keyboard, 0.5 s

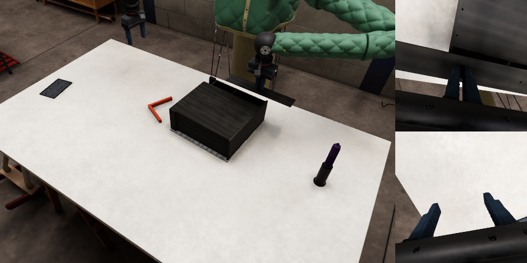R -293 716 1326, 0 100 0, -61 0 -79, 76. L 262 784 1034, 5 100 6, -80 1 59, 7. Base. Camera 1758, 0 71 70, 100 0 0

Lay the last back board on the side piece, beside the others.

R> a1 w1 L> a79 f33 w67 i1 e1 x7
